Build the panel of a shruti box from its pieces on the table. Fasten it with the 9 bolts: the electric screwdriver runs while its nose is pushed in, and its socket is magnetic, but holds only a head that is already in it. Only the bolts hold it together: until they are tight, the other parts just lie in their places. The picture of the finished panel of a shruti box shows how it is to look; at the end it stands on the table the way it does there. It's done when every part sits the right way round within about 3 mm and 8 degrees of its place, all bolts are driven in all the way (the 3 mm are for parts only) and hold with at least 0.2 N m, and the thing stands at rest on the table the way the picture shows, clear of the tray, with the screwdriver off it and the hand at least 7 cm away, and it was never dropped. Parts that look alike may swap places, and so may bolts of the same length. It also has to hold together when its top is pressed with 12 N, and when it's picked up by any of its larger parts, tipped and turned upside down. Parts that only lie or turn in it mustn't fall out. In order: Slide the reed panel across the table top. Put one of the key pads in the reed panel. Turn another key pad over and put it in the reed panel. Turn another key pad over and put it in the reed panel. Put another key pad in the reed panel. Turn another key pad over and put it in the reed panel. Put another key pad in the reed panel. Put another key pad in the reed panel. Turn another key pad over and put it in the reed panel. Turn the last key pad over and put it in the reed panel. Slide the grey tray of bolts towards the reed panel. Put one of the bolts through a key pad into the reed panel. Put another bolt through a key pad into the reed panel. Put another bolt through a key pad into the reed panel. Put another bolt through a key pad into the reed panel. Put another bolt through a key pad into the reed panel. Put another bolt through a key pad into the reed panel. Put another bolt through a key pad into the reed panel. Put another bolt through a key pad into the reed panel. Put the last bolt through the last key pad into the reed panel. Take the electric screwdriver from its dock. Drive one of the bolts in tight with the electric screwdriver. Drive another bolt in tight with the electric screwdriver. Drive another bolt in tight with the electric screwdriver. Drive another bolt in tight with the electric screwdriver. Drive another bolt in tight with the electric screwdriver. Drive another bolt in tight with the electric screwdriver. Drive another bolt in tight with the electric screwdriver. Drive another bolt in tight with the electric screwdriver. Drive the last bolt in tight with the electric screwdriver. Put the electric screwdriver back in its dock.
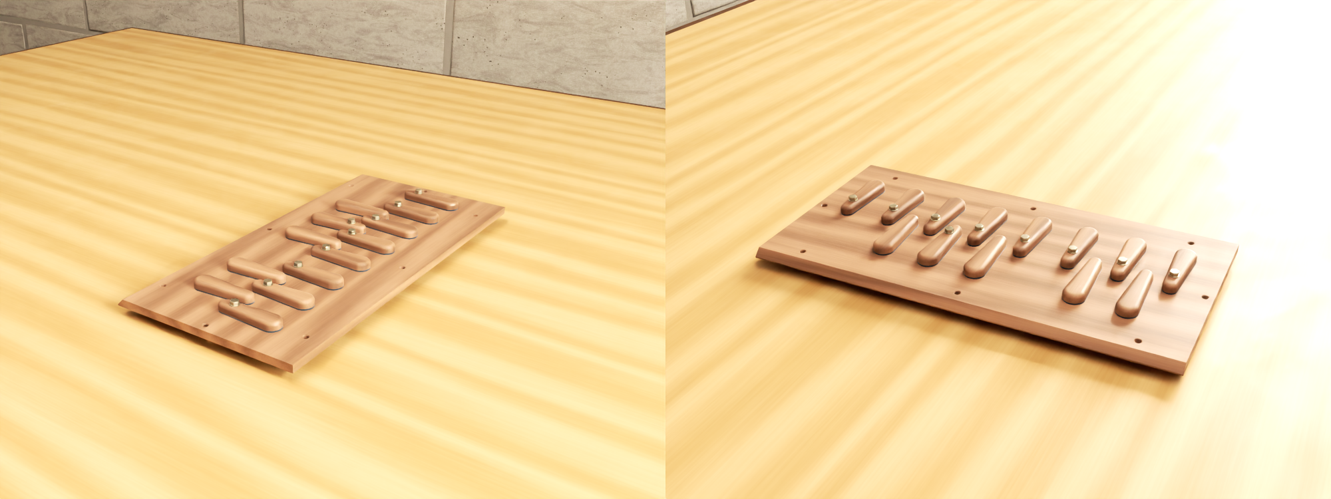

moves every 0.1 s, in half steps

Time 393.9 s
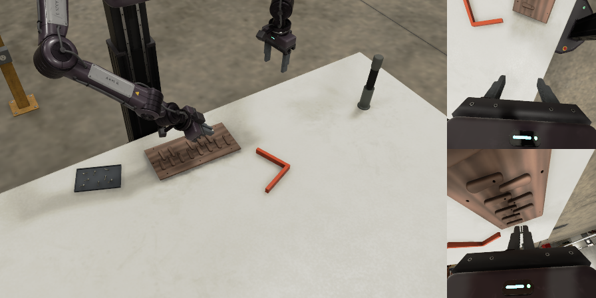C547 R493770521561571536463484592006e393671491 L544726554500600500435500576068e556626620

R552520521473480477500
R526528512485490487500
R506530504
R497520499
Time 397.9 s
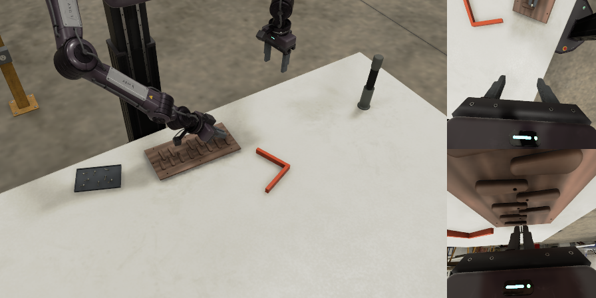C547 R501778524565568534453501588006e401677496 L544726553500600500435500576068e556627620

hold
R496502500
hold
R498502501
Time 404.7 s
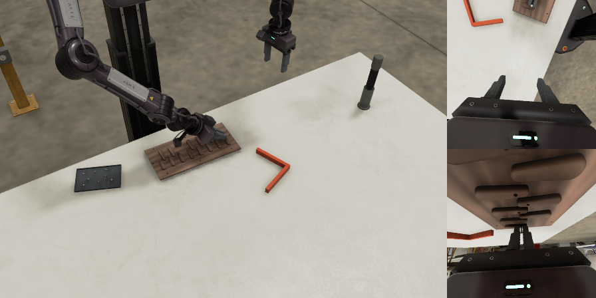C547 R501779524565568534453501588006e402677497 L544726554500600500435500576068e556627620

R498500501498500501514
R498500501498500501506
R498498501
hold
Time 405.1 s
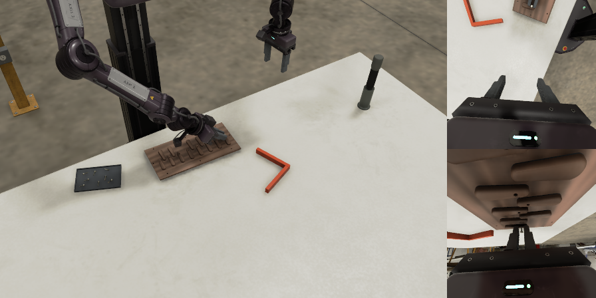C547 R501779524565569533453501588012e402677497 L544726554500600500435500576068e556627620

hold
hold
R496496502
R496486502
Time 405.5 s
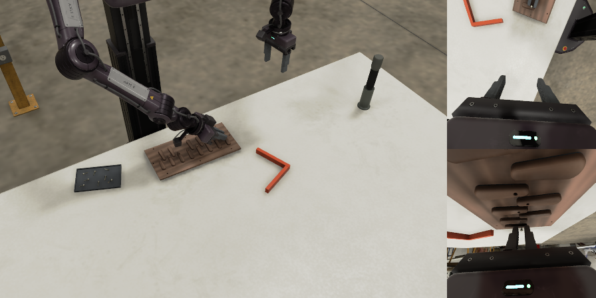C547 R501779524565569533453501588012e402677497 L544726553500600500435500576068e556627620

R498474501
R498458501
R498448501e490470476
R498456501
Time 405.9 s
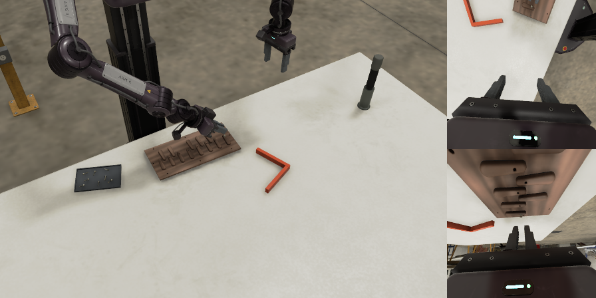C547 R501770524565569533454501589012e399673493 L544725553500600500435500576068e556626620

R498470501
hold
hold
hold
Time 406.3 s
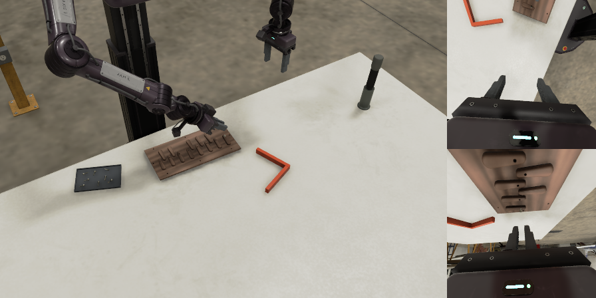C547 R501767524565569533453501589012e398671491 L544726554500600500435500576068e556626620

R498498501
hold
hold
hold
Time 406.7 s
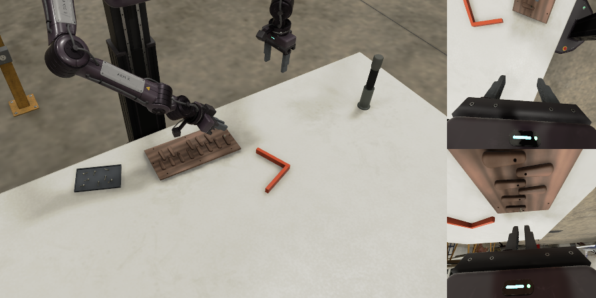C547 R501767524565569533453501588012e398671491 L544726554500600500435500576068e556626620

Re494512505
Re484524512
Re481528516
Re484526517
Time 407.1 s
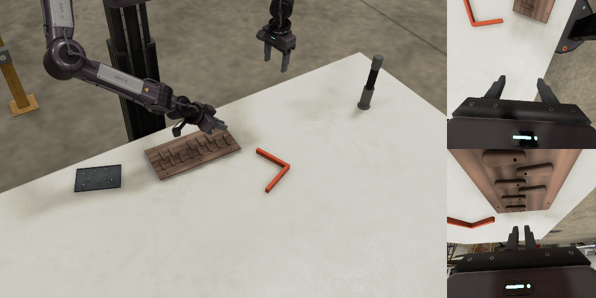C547 R501767524565569533453501588012e395675493 L544726554500600500435500576068e556627620

hold
hold
hold
hold
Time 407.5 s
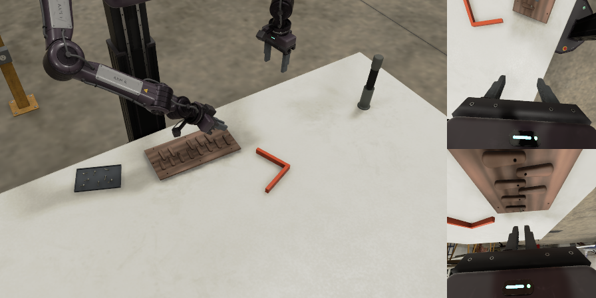C547 R501767524565569533453501588012e394676495 L544726553499600500435500576068e556627620

hold
hold
hold
hold
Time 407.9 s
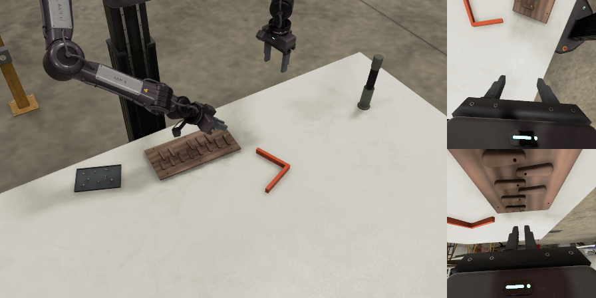C547 R501767524565569533453501588012e394676494 L544726554500600500435500576068e556627620

hold
hold
hold
hold
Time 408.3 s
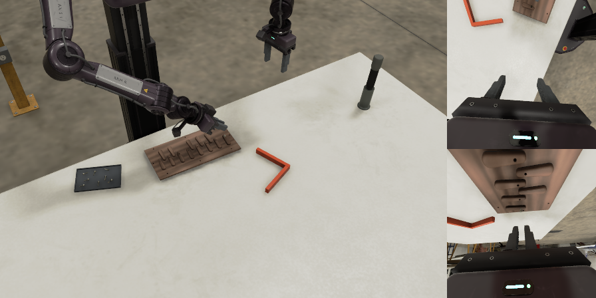C547 R501767524565569533453501588012e394676494 L544726553500600500435500576068e556627620

hold
hold
hold
hold
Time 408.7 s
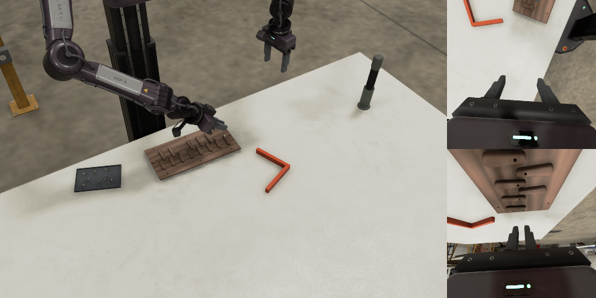C547 R501767524565569533453501588012e394676494 L544726553500600500435500576068e556627620

hold
hold
hold
hold
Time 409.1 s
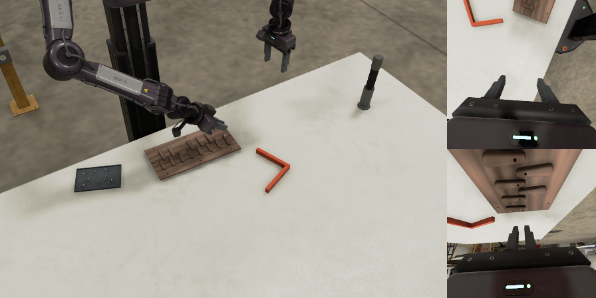C547 R501767524565569533453501588012e394676494 L544726553500600500435500576068e556627620

hold
hold
hold
hold
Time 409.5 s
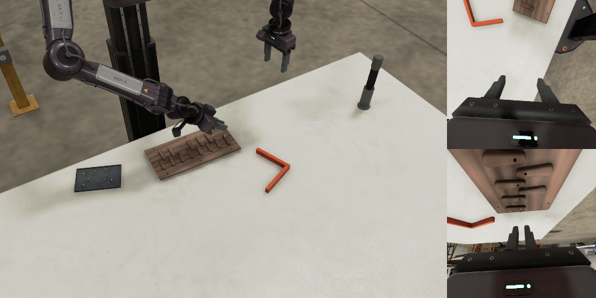C547 R501767524565569533453501588012e394676494 L544726554500600500435500576068e556627620

hold
hold
hold
hold
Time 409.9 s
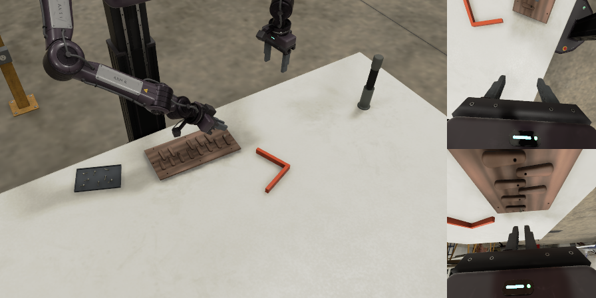C547 R501767524565569533453501588012e394676494 L544726554500600500435500576068e556627620

hold
hold
hold
hold
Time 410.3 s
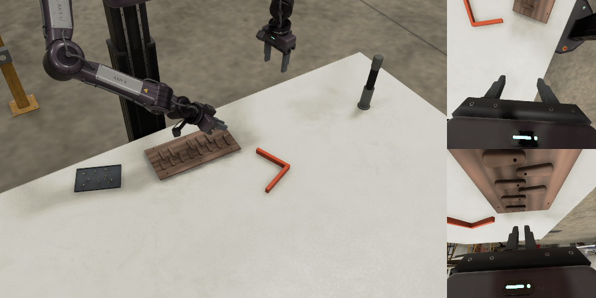C547 R501767524565569533453501588012e394676494 L544726553500600500435500576068e556627620

hold
hold
hold
hold
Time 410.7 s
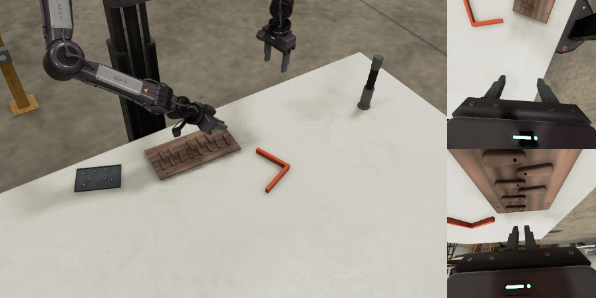C547 R501767524565569533453501588012e394676494 L544726554500600500435500576068e556627620

hold
R496498502502500499509
R488500497505506502500
R472500493512512506500
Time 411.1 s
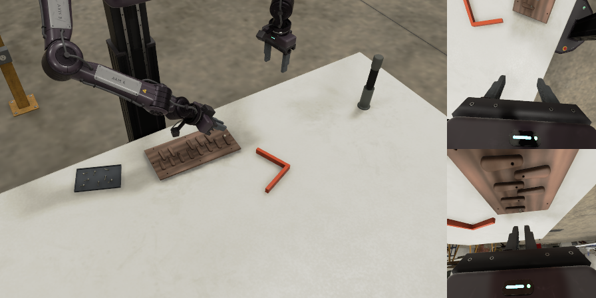C547 R501767524565568533455499589012e393677494 L544726554499600500435500576068e556627620

R447500486526524512500
R423500475538538519500
R406502470547546524500
R401502470550548525500
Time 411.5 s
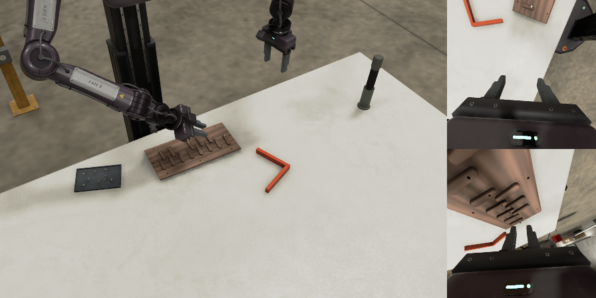C547 R482768518564568535487465593021e378677495 L544726553500600500435500576068e556627620

R401502470551548527500
R401502470551548527500
R398502469549550528500
R398502469550550529500
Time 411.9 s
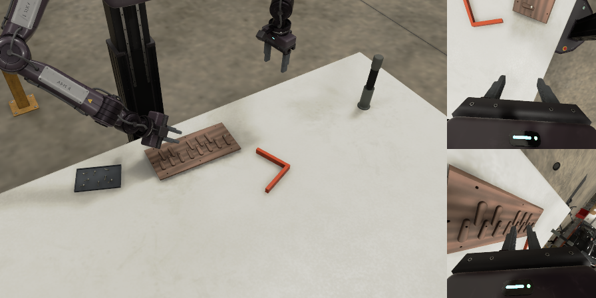C547 R460768511563568536531435569021e359675498 L544726553499600500435500576068e556627620

R398504467551550528500e443476510
R398504467551548527500
R400502468549548528500
R400502468550550529500
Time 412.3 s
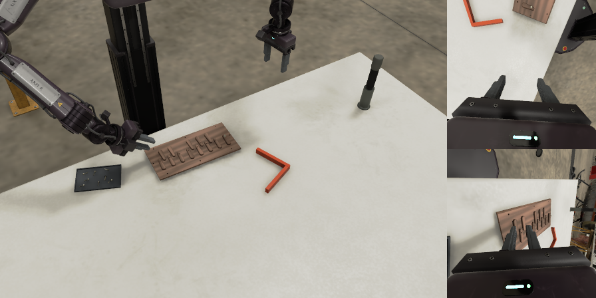C547 R438769503563568538565427523021e346669501 L544725553500600500435500576068e556627620

R400502468550548529500
R400502468548548530500
R400502468548550530500
R398502469550550529500
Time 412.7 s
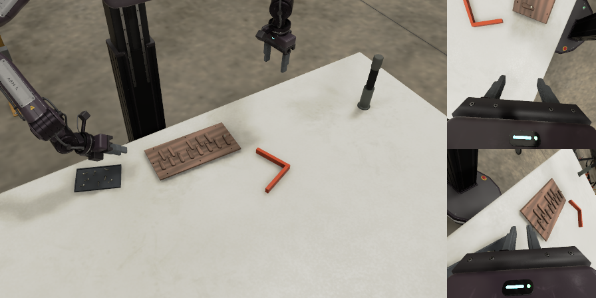C547 R415769496562567540578446469021e338664504 L544725553500600500435500576068e556627620

R400502468549548532500e489484501
R403504469549548532500
R405506468548548530500
R406508472546546531500
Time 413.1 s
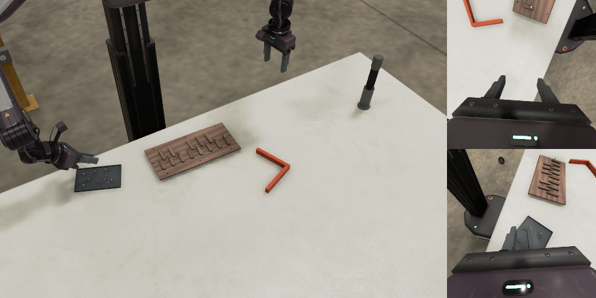C547 R394771488561567542567484428021e336662505 L544725553500600500435500576068e556627620

R430518478534534524500
R462534490520518513500
R486540498507508505500
R498536501501502502500
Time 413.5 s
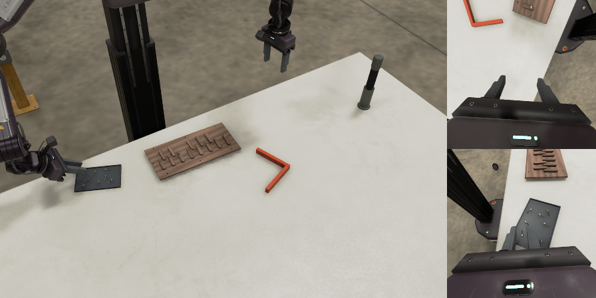C547 R386778486561567543557501418021e342668503 L544725553500600500435500576068e556627620

R499522503
R501506502
R499500503
hold
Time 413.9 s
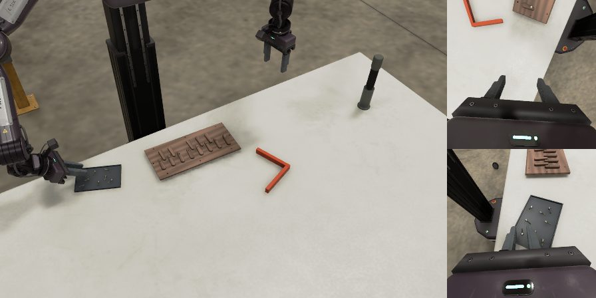C547 R386780486561567543557501418021e345670503 L544725553500600500435500576068e556627620

hold
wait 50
R501500502
R502504504
R502508504500502500500
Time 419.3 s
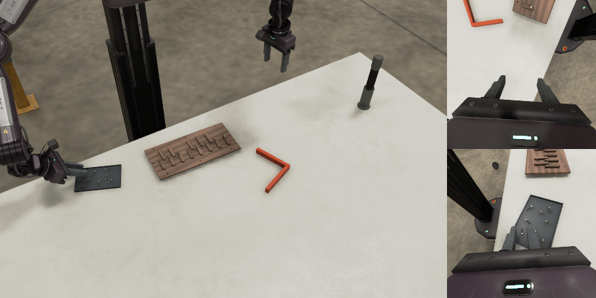C547 R386780486561567543558500418021e346670503 L544725553500600500435500576068e556627620

R501510502
R501510502
R501510502
R499506503
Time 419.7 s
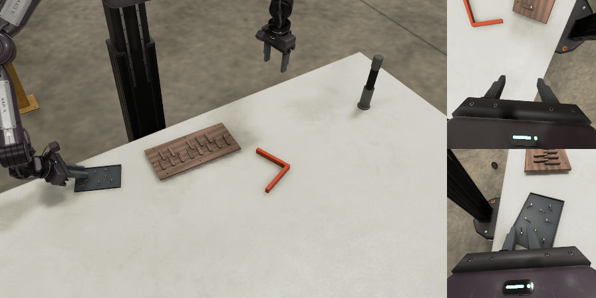C547 R386783486561567543557501418021e348673502 L544725553500600500435500576068e556627620

R499502503498502501500
R500500504498502501479
hold
hold
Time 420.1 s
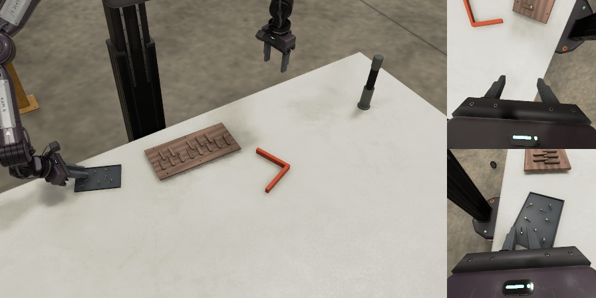C547 R386783486561567542556500417020e347672503 L544725553500600500435500576068e556627620

hold
hold
hold
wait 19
R499488503
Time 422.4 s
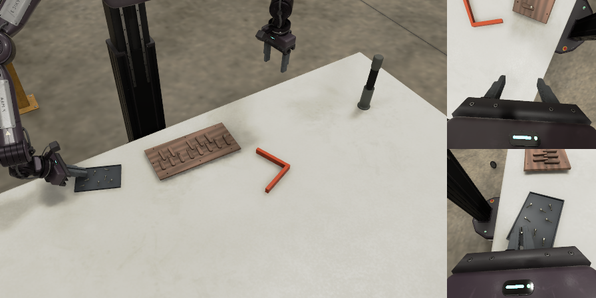C547 R386783486561567542556500417006e347672503 L544725553500600500435500576068e556627620

R502472504
R511450508496494497500
R526432512488486493500
R552446520472470484500
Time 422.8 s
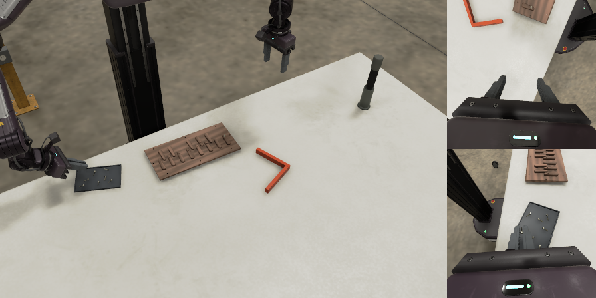C547 R389773487561568542560495420006e337665505 L544725553500600500435500576068e556627620

R582476527455454475500
R600492532449446472500
R602496533449446472500
R600498532448444474500
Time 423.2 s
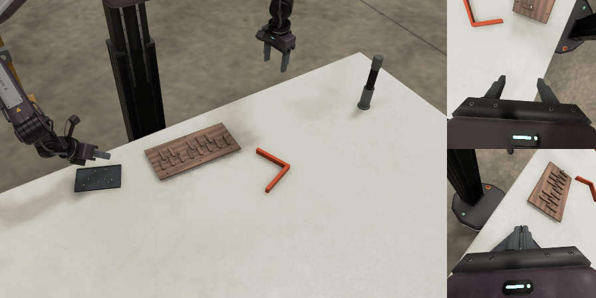C547 R409770493559571540580457457006e336663506 L544725553500600500435500576068e556627620

R596498534448444474500
R596496534449444473500
R596498534450442475500
R597496531449442478500
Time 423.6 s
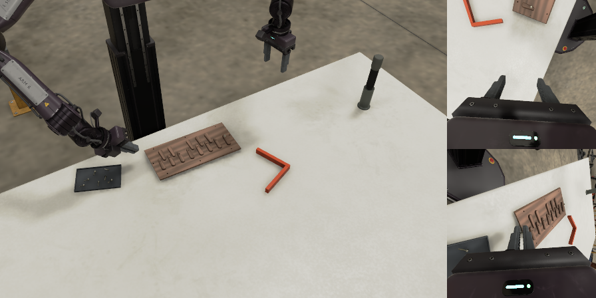C547 R431770500556574536575435515006e343668503 L544725553500600500435500576068e556627620

R598496533449440478500e553520477
R598496533451440477500
R596496534452440479500
R596498534452438479500
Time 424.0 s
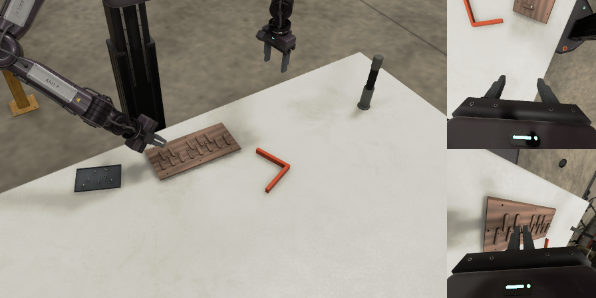C547 R453770507553578533544441568006e355673499 L544726553500600500435500576068e556627620

R598498533452438479500
R596498534455438480500e590512479
R596496534455436480500
R597496531454436482500
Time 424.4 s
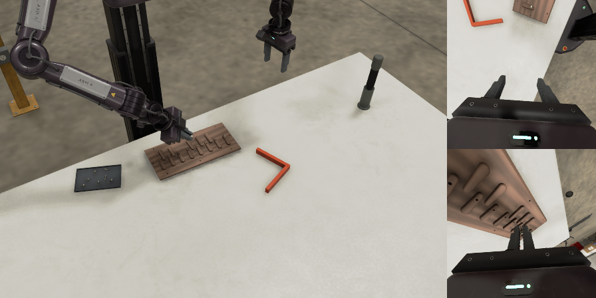C547 R473770514551580531501464593006e375676494 L544726553500600500435500576068e556627620

R593498533456438483500
R572508525466450485500
R547520515475466490500
R524526508486482494500
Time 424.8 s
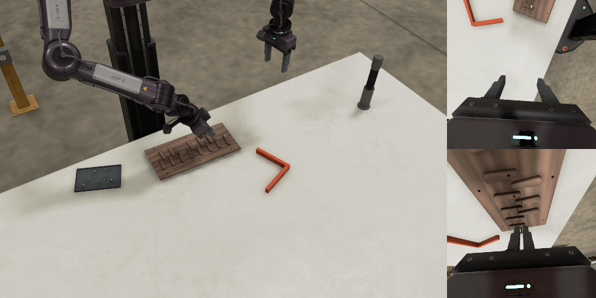C547 R493772520548583528456495590006e393677495 L544726554499600500435500576068e556627620

R506528504
R498520501
hold
hold
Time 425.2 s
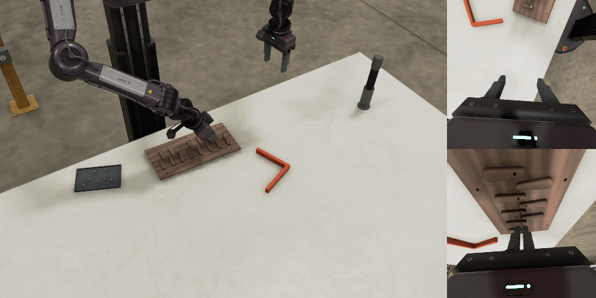C547 R494776520548583527454498589006e396679497 L544726553500600500435500576068e556627620

R496498502
hold
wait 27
R496502502
R496506502
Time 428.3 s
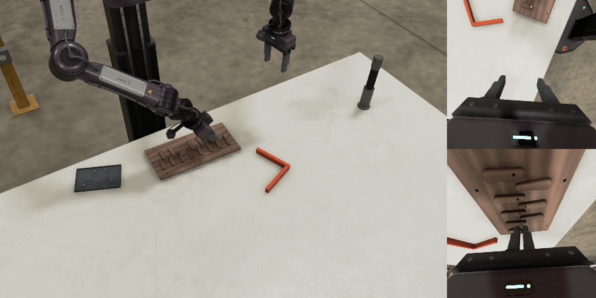C547 R493777520548583527454498589006e396679497 L544726553500600500435500576068e556627620

R496508502
R497506499
R497502499
R497500499
hold
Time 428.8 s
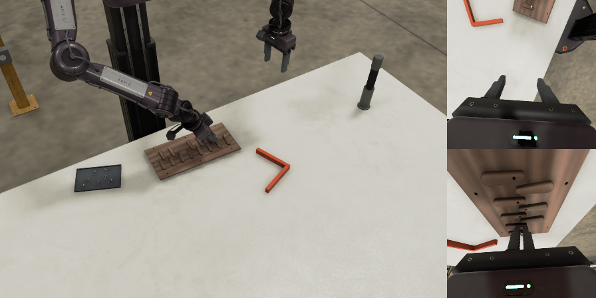C547 R493778520548583527454498589006e396679497 L544726553500600500435500576068e556627620

R496500502
R496502502
R497504499
R497504499
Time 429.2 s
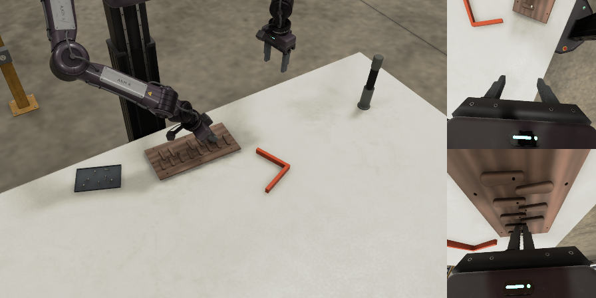C547 R493778520549583527454498589006e396679498 L544725554500600499435500576068e556627620

R497506499498500501500
hold
R498498501500500500500
hold
